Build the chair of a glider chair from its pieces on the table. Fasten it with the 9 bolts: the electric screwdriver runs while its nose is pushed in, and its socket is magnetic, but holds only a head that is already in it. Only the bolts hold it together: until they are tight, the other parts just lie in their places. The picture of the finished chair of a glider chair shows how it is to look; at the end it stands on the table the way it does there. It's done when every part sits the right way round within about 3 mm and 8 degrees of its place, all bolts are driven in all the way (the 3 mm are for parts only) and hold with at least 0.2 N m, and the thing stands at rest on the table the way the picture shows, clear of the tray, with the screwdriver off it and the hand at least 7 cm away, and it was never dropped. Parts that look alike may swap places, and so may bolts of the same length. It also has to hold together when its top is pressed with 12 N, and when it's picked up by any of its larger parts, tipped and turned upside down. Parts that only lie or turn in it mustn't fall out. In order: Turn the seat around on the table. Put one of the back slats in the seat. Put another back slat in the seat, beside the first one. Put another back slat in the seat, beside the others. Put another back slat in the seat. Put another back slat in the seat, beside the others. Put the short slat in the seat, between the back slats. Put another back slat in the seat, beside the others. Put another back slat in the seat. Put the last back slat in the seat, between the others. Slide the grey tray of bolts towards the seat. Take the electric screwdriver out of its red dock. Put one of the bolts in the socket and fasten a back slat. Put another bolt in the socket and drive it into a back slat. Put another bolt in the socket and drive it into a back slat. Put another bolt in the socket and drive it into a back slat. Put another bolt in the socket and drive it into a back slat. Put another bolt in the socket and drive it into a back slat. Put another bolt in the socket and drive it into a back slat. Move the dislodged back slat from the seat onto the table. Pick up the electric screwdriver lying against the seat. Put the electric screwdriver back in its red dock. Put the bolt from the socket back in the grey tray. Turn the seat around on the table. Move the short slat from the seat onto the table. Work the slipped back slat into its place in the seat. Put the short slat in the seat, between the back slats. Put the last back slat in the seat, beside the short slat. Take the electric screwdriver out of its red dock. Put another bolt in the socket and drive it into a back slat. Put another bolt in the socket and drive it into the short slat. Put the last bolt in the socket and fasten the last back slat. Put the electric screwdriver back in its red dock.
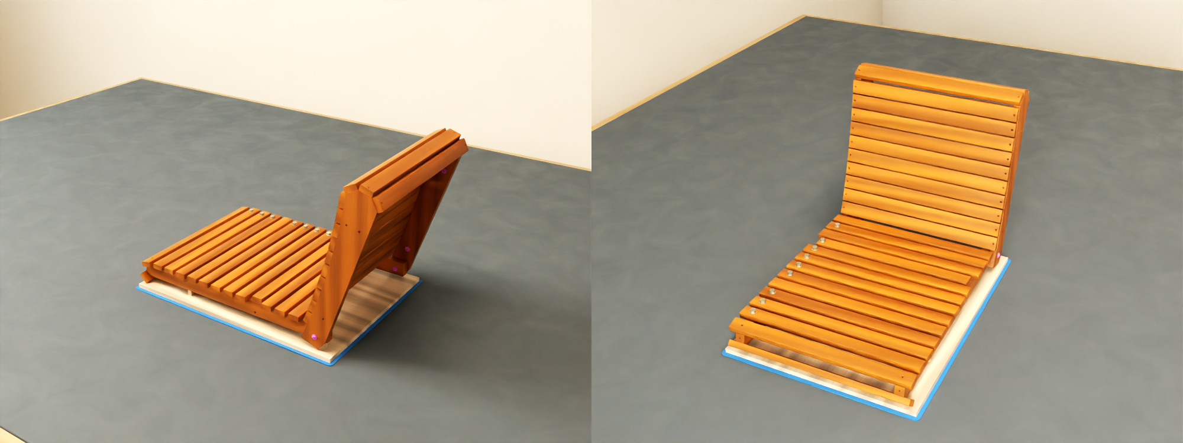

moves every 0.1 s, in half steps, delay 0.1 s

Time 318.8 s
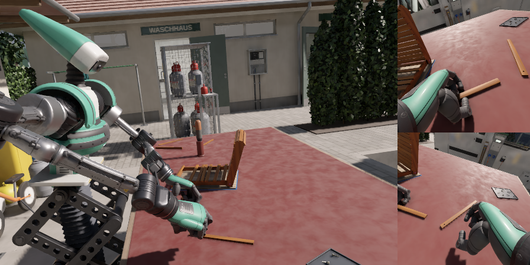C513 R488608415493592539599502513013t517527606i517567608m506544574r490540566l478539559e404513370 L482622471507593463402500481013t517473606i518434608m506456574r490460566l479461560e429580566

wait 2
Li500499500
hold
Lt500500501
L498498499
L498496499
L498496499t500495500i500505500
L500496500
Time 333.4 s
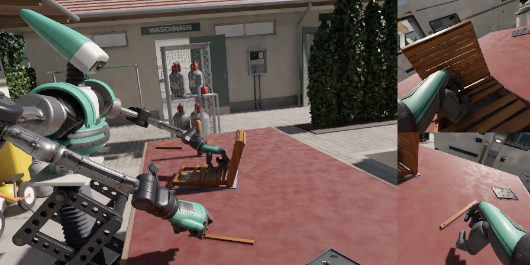C513 R488608415493592539599502513013t517527606i517567608m506544574r490540566l478539559e404513370 L518611529520591463406528520004t518467607i519440608m506456574r490460566l478461560e422556606

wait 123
R501500491 L494492501
R501498477500498500500 L489480502
R503498459498496499500 L480468506
R502500442499496497500 L469458511
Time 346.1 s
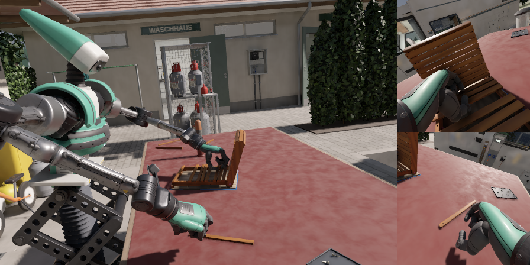C513 R488608413493592539599502514013t517527606i517567608m506544574r490540566l478539559e404514369 L517609529520591463406528520004t518467607i519440608m506456574r490460566l478461560e421555606

R505502427499494497500 L455462521
R506500413498492499500 L445472533
R506500411498492499500 L438486543498500499500
R505500415498494499500 L438492543
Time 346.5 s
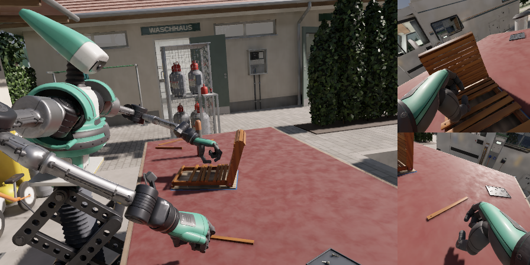C513 R489608399492592538598501518013t517527606i517567608m506544574r490540566l478539559e401517369 L509602533520591463406529520004t518467607i519440608m506456574r490460566l478461560e414551613

R504502424498494499500 L445494540
R504502431498494499500 L453494536
R505502441 L459496530
R504502450500496500500 L464496526
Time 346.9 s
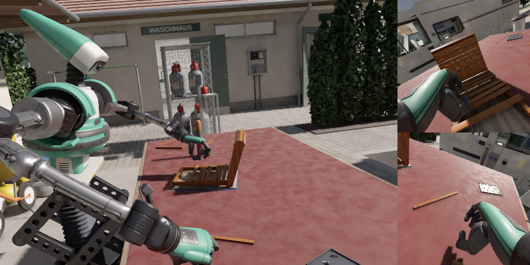C513 R490608383491592537597500522013t517527606i517567608m506544574r490540566l478539559e402519369 L497601542521590463407530520004t518467607i519440608m506456574r490460566l478461560e402546619

R505500460500496500500 L471498522
R504500469 L477498516
R501500479 L486500510
L492498505
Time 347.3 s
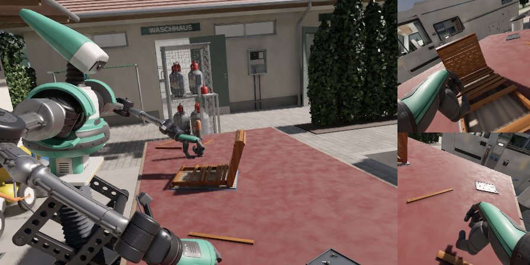C513 R491609375491592537597500525013t517527606i517567608m506544574r490540566l478539559e405522369 L491600546521590462407530520004t518467607i519440608m506456574r490460566l478461560e396542622

hold
hold
hold
hold
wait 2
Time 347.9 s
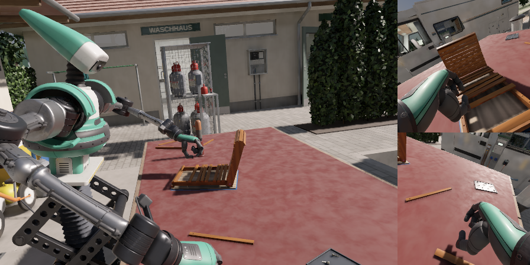C513 R491609374491592537597500525013t517527606i517567608m506544574r490540566l478539559e405522369 L490600547520590462406529520004t518467607i519440608m506456574r490460566l478461560e395541622

hold
hold
L500500500
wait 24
R501496496497502501500
R502488487493506503500
R500476474488512507500
R502466461485518509500
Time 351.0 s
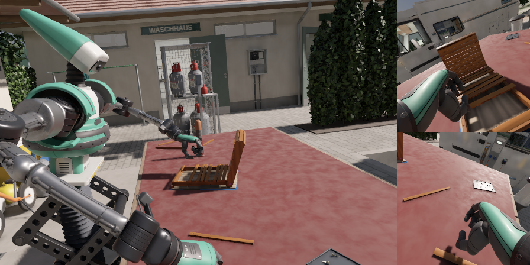C513 R491607372490593535598502522013t517527606i517567608m506544574r490540566l478539559e404521369 L490600547520590462406529520004t518467607i519440608m506456574r490460566l478461560e395541622

R501458451479524510500
R500450442473528511500
R499442435470532509500
R503440430465536506500
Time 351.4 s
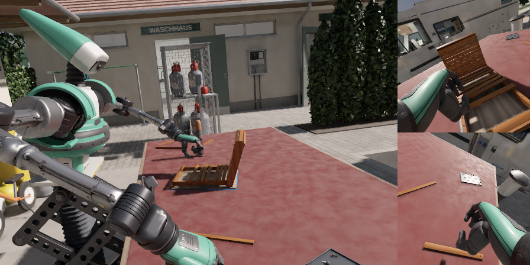C513 R491599361488597522599511504013t517527606i517567608m506544574r490540566l478539559e401516369 L490600547520590462406529520004t518467607i519440608m506456574r490460566l478461560e395541622

R501440429461536501500
R500442431457536496500
R497444431457532489500
R495448435455526480500
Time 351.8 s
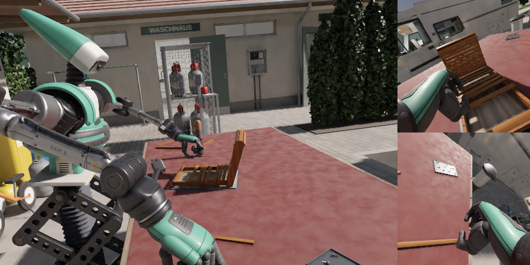C513 R491587346491600498597508476013t517527606i517567608m506544574r490540566l478539559e397505371 L490600547520590462406529520004t518467607i519440608m506456574r490460566l478461560e395541622

R492456440458516473500
R486470455464500467500e457486508
R482488469475486465500
R478510486491470466500
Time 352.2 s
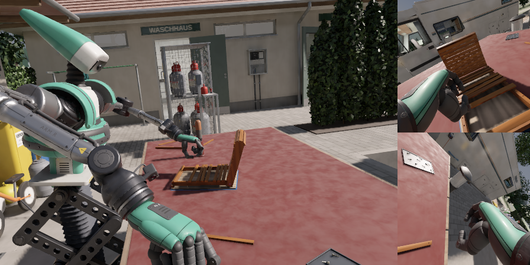C513 R490579334509596472594482471013t517527606i517567608m506544574r490540566l478539559e393495375 L491600547520590462406529520004t518467607i519440608m506456574r490460566l478461560e395541622

R474532500508458474500
R476546515520454487500
R480550527529454500500e562476500
R485554538534458510500
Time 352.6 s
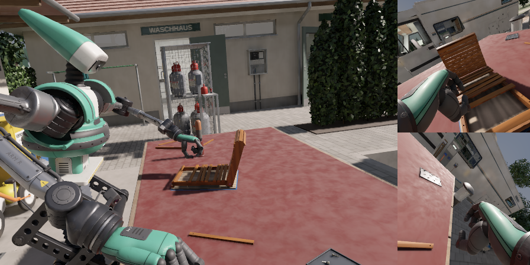C513 R486586336530594484595469495013t517527606i517567608m506544574r490540566l478539559e387500374 L490600547520590462406529520004t518467607i519440608m506456574r490460566l478461560e395541622

R487558542538462518500
R488562544538468525500
R488562544536472529500
R490560544532478528500
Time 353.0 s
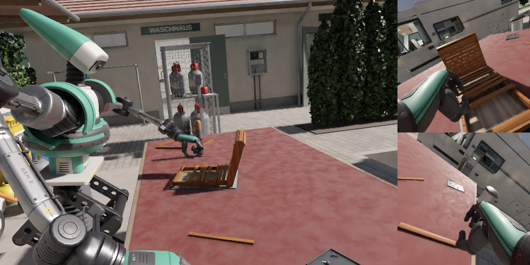C513 R483598345517597515597481513013t517527606i517567608m506544574r490540566l478539559e402500373 L490600547520590462406529520004t518467607i519440608m506456574r490460566l478461560e395541622

R493558541527482528500
R493554536522486524500
R493548529516490520500
R495542518510494514500
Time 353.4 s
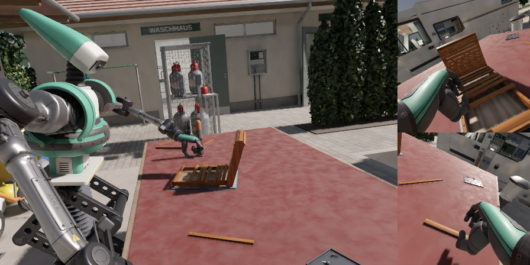C513 R480609354497594533597495523013t517527606i517567608m506544574r490540566l478539559e411511371 L490600547520590462406529520004t518467607i519440608m506456574r490460566l478461560e395541622

R497536512506496509500
R500530507
R501522503
R503512499
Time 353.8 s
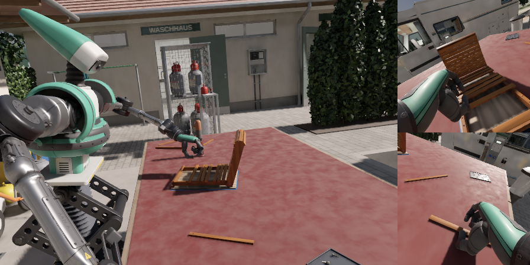C513 R480616356491593537597500525013t517527606i517567608m506544574r490540566l478539559e413519370 L490600547520590462406529520004t518467607i519440608m506456574r490460566l478461560e395541622

hold
hold
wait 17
R499500502
R499504502
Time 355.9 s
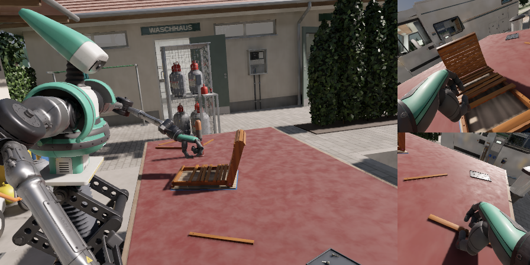C513 R480617356491593536597500525013t517527606i517567608m506544574r490540566l478539559e413521370 L490600547520590462406529520004t518467607i519440608m506456574r490460566l478461560e395541622

R499510502
R500512500
R500512500
R500510500
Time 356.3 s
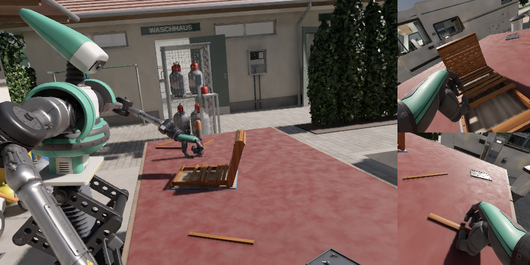C513 R480619356491593537597500525013t517527606i517567608m506544574r490540566l478539559e413522370 L490600547520590462406529520004t518467607i519440608m506456574r490460566l478461560e395541622

R499510502
R499508502
R500508500
R500506500
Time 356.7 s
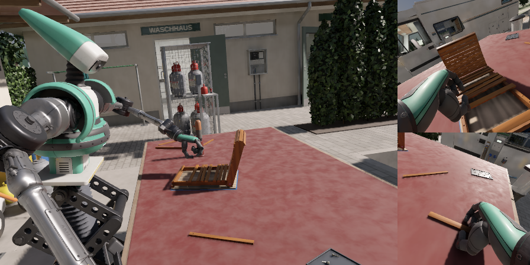C513 R480621356491593537597500525013t517527606i517567608m506544574r490540566l478539559e413524370 L490600547520590462406529520004t518467607i519440608m506456574r490460566l478461560e395541622

R500504500
R500502500
R500502500
R500502500
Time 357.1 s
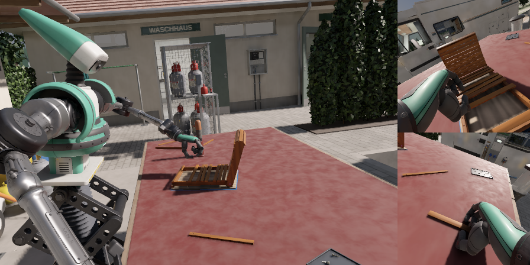C513 R480622356491593536597500525013t517527606i517567608m506544574r490540566l478539559e413525370 L490600547520590462406529520004t518467607i519440608m506456574r490460566l478461560e395541622

R500504500
R500500500
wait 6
R500498500
R500496500t500503500i500497500
Rt501505500i501495500
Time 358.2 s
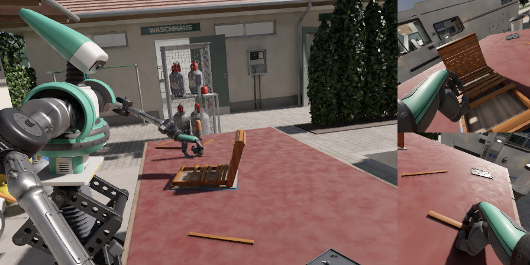C513 R480622356491593536597500525013t517527606i517567608m506544574r490540566l478539559e413525370 L490600547520590462406529520004t518467607i519440608m506456574r490460566l478461560e395541622

Ri501495500
Rt500503500i500495500
R500498500i501495500
Rt500501500i501495500
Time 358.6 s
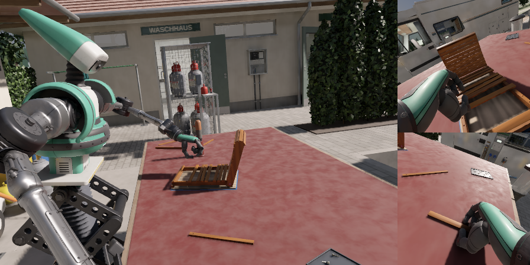C513 R480622356491593536597500525006t518532606i518562608m506544574r490540566l478539559e413525370 L490600547520590462406529520004t518467607i519440608m506456574r490460566l478461560e395541622

Rt500502500i501495500
Rt500503500i500495500
Rt500501500i500497500
Rt500502499i500497498r500500499
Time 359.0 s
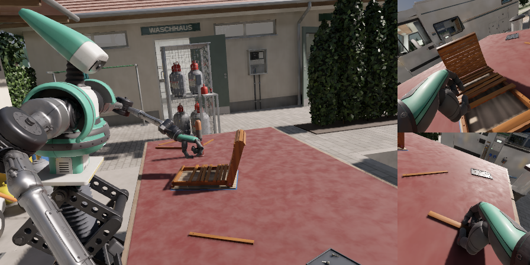C513 R480621356491593536597500525002t517533607i519557609m506544574r490540566l478539559e413524370 L490600547520590462406529520004t518467607i519440608m506456574r490460566l478461560e395541622

Rt501503498i501497497m500500497r500500497l501500498
hold
Rm500500497r500500497l501500497
Rt500502498m500500497r500500497
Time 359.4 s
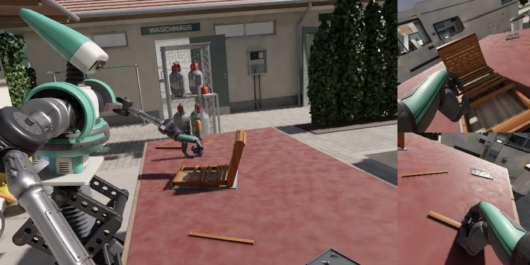C513 R480621356491593536597500525002t518533607i519557608m507544572r490540564l479539558e413524370 L490600547520590462406529520004t518467607i519440608m506456574r490460566l478461560e395541622

Rm500500497l500500498
Rm500500497r500501498l500501498
Rm500500497r500501498
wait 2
Rl500500499
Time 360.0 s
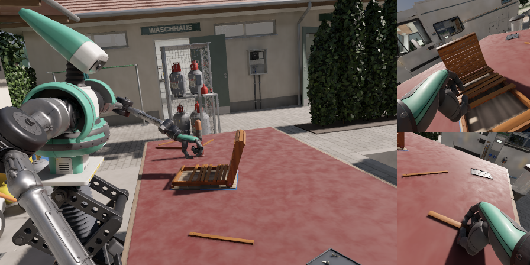C513 R480621356491593536597500525002t518534606i519557608m507544566r490541559l479540554e413524370 L490600547520590462406529520004t518467607i519440608m506456574r490460566l478461560e395541622

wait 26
Rt499502499
hold
hold
hold
hold
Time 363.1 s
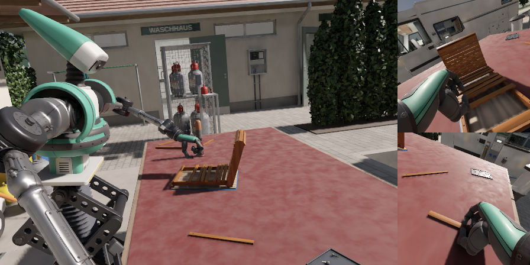C513 R480621356491593536597500525002t518534607i519557608m507544566r490541559l479540553e413524370 L490600547520590462406529520004t518467607i519440608m506456574r490460566l478461560e395541622

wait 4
R500488500 L498498506502498501500
R500472500 L495498516501494503500
R507454507498502496500 L491496528502488504500
R514442519497502491500 L486496539504484505500
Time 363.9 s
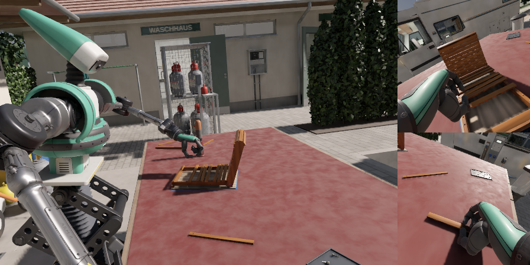C513 R480619356491593536597500525002t517534607i519557608m507544566r490541559l479540553e413522370 L490600548520591463406529518004t518467607i519440608m506456574r490460566l478461560e394540622

R530432534495506482500 L484494547505480508500
R543428547492508476500 L481494555505478508500
R550430559489512473500 L479492561506476509500
R551434564487514472500 L475492567507472512500
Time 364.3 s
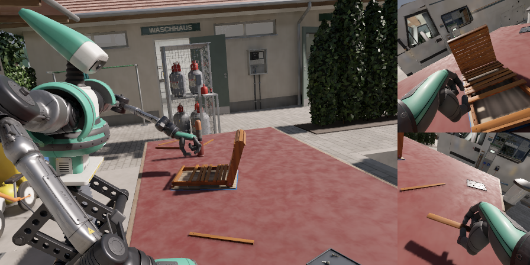C513 R486607362503594533597490521002t517534607i519557608m507544566r490541559l479540553e411508371 L487599557521592468403524507004t518467607i519440608m506456574r490460566l478461560e389536624

R552438567486514474500 L473492571507470512500
R555442569485516476500 L475492572507470512500
R556444575485518478500 L476492570507470512500
R554446578485520483500 L477492571507470512500
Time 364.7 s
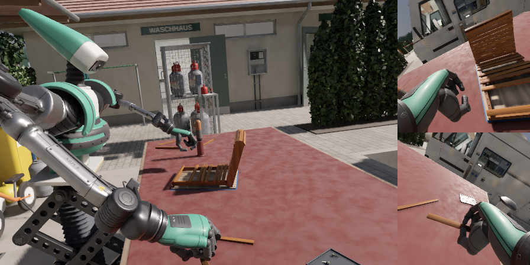C513 R499593377524595520595473512002t517534607i519557608m507544566r490541559l479540553e401500373 L482597573519595477402516486004t518467607i519440608m506456574r490460566l478461560e380527625

R553448583486520488500 L476492573507470512500
R552452584486518493500 L475492572507470512500
R553454587485518497500i500497499 L475492572507470512500
R552454589486518503500 L477492571507470512500
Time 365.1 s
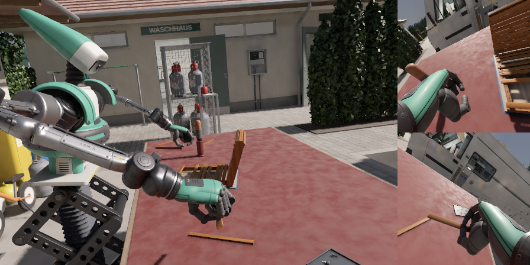C513 R510583393533594507594467503001t517534607i519556608m507544566r490541559l479540553e398510370 L476596588516598485407510466004t518467607i519440608m506456574r490460566l478461560e374521624

R550458592489514510500t501503498i500496499 L477492571507470512500
R546462594492510516500 L478492567507472512500
R539468597494504524500 L478492562508474510500
R532472597495498530500t500503498 L479494561508476510500
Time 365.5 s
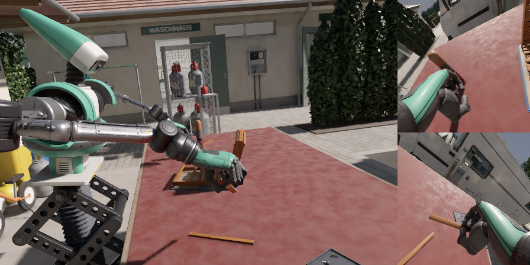C513 R518576409528596498596472497001t517534606i518556608m507544566r490541559l479540553e408518369 L472595601511599491414505450004t518467607i519440608m506456574r490460566l478461560e371518624

R525480600499486535500 L480496556506476509500
R520488604504476538500 L482496553505478508500
R510496605508464539500e595550555 L485494545505482508500
R501504601511454538500 L487494542505484508500e496504499
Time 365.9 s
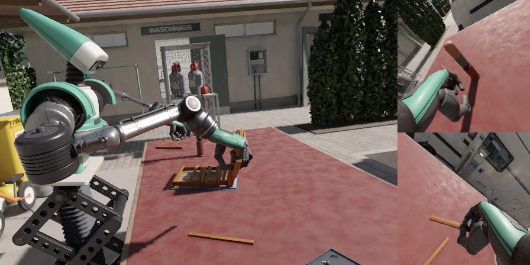C513 R523571429505600499600495505001t518534606i518556609m507544566r490541559l479540553e429536376 L468594612506600497423503436004t518467607i519440608m506456574r490460566l478461560e370515623

R493512591511448534500 L490496534503486507500
R487518585515444529500 L490496529502488504500
R484522576516442523500 L492498523502490504500
R480524571517442518500 L492498519502492504500
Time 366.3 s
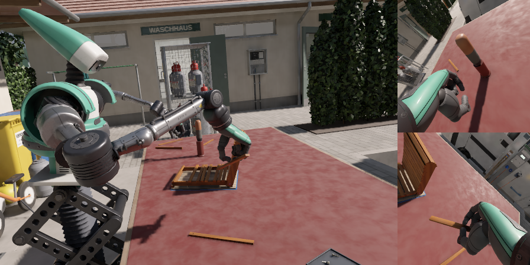C513 R521573448480598504591517539001t518534606i518556609m507544566r490541559l479540553e443542387 L466593620502600499430501429004t518467607i519440608m506456574r490460566l478461560e369516623

R476530566516442515500 L495498511
R474532562517440514500 L498498506502498501500
R469534559518440509500
R466534556519440508500
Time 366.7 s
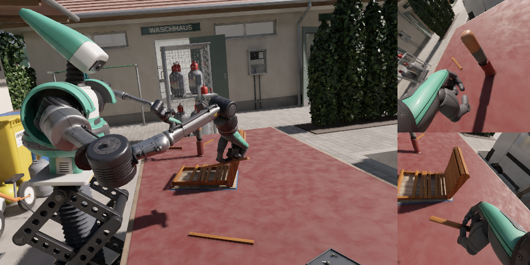C513 R516579462467594504565520574001t518534606i518556609m507544566r490541559l479540553e450547395 L465592623500600500432501426004t518467607i519440608m506456574r490460566l478461560e369515623

R463536552518442505500
R465534549517444504500
R467532543516450501500i501495497
R469528537513456502500
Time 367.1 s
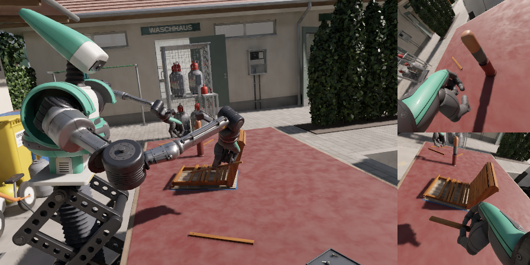C513 R509586472462593501529511595001t518534606i518556609m507544566r490541559l479540553e454553404 L465593623500600501432501426004t518467607i519440608m506456574r490460566l478461560e369516623

R471526529512464500500
R476522525512470500500
R481518518509476501500
R485512516507482500500e505502510
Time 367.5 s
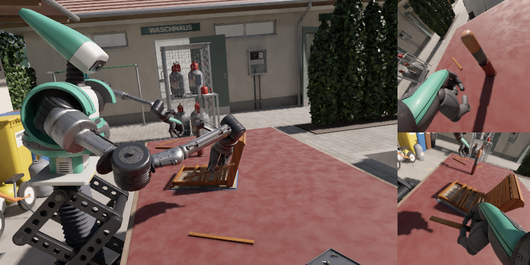C513 R504591479462593499503503600001t518534606i518556609m507544566r490541559l479540553e456556410 L465593622500600501432501426004t518467607i519440608m506456574r490460566l478461560e369516623

R490508508503488499500
R495502504
hold
hold
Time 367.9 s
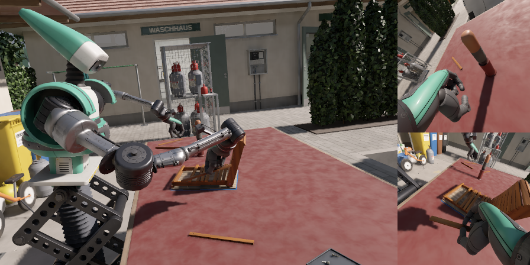C513 R501593481462593498493500600001t518534606i518556609m507544566r490541559l479540553e456557411 L465593622500600501432501426004t518467607i519440608m506456574r490460566l478461560e369516623

hold
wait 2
Rt499502499
hold
L498498499
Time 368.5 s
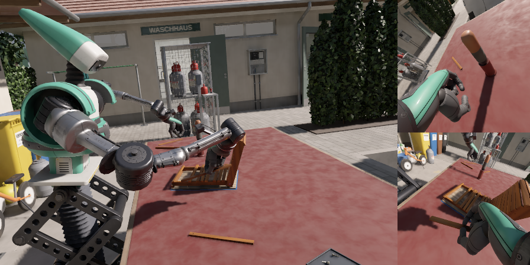C513 R501593481462593498493500600001t517534607i518556608m507544566r490541559l479540553e456557411 L465593622500600501432501426004t518467607i519440608m506456574r490460566l478461560e369516623

R500498500
Re503512495 Le495506497
Rt501503498e507520493 L500498500
R500500500e508528491
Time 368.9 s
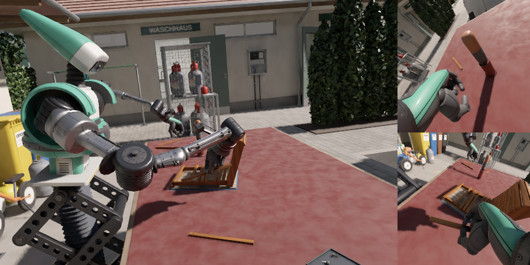C513 R501593481462593498493500600001t517534607i519556608m507544566r490541559l479540553e457557411 L464593622501600501432501426004t518467607i519440608m506456574r490460566l478461560e368516623

Re509526489 L502494501e490514493
R499496497t500503498e511530490 L500496500e491518492
R498496499e514534490 Le489522491
Re515536491 Le489522488
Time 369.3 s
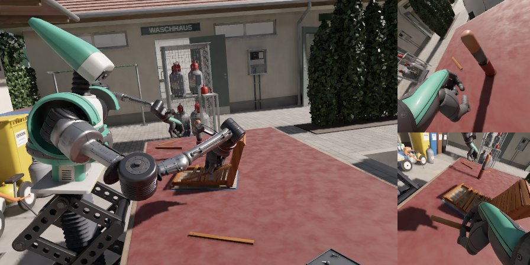C513 R501593481462593498493500600001t517534607i519556608m507544566r490541559l479540553e459563409 L465592622500600501432501426004t518467607i519440608m506456574r490460566l478461560e367519622

Re517540492 Le489526488
Ri501496498e519542493 Le488528485
Re519542493 Le488530485
Re520542494 Le489530483
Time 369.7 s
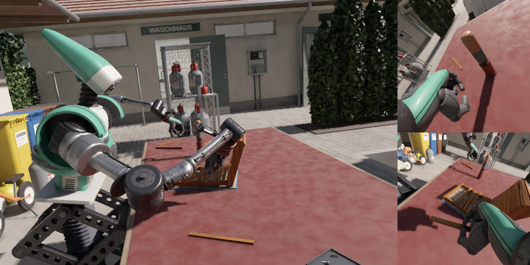C513 R502593481462593498493500600001t517534607i519556608m507544566r490541559l479540553e462571408 L465592622501600501432501426004t518467607i519440608m506456574r490460566l478461560e365524619

Re521542497 Le489530483
Re521540497 Le492532483
R500500500e520536499 L500500500e491530485
Re517532499 Le494528487
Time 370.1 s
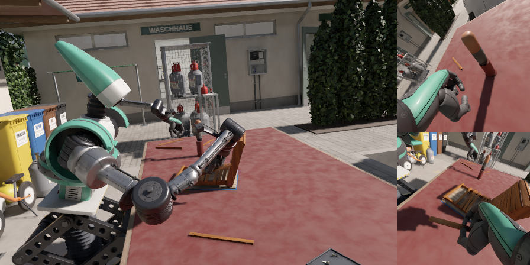C513 R502593481462593498493500600001t517534607i519556608m507544566r490541559l479540553e466579407 L465592622501600501432501426004t518467607i519440608m506456574r490460566l478461560e363530616

Re516530501 Le496526488
Le497524491
R500502500 L500502500
R500502500e506512499 L500502500e499512494
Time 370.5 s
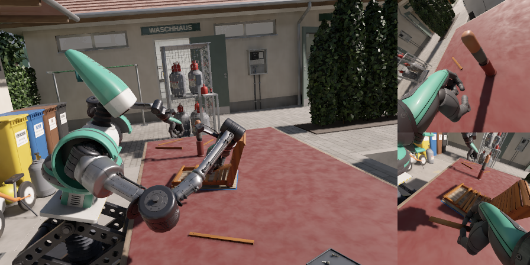C513 R502593481462593498493500600001t517534607i519556608m507544566r490541559l479540553e470585407 L465592622501600501432501426004t518467607i519440608m506456574r490460566l478461560e362536613

hold
hold
hold
hold
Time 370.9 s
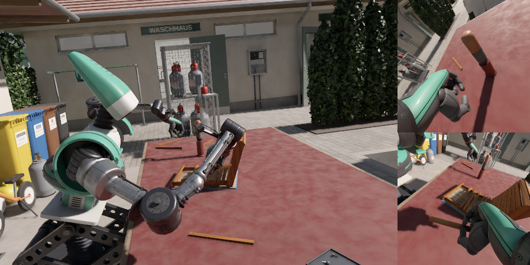C513 R502593481462593498493500600001t517534607i519556608m507544566r490541559l479540553e471587407 L465592622501600501432501426004t518467607i519440608m506456574r490460566l478461560e362537612

hold
hold
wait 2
Rt501503498
hold
